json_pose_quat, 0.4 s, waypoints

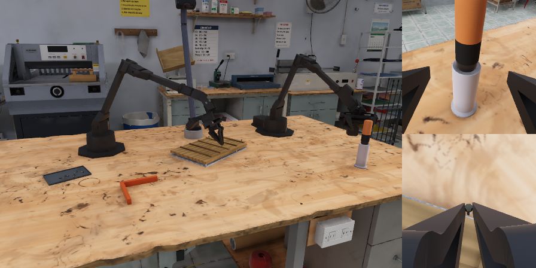R 360 1 842, 36 27 -90, 77 -62 12, 6. L 548 558 897, 77 -54 -34, -58 -82 1, 63. Camera 1417 -471 1230, -90 33 -29, 34 94 1
{"right": {"position": [0.360, 0.001, 0.842], "rotation": [0.043, -0.873, -0.431, -0.225], "gripper": 0.006}, "left": {"position": [0.548, 0.558, 0.897], "rotation": [0.176, 0.781, -0.247, 0.546], "gripper": 0.063}}

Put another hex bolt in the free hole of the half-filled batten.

{"right": {"position": [0.298, 0.069, 0.847], "rotation": [0.094, -0.833, -0.479, -0.262], "gripper": 0.000}, "left": {"position": [0.547, 0.558, 0.898], "rotation": [0.177, 0.780, -0.250, 0.546]}}
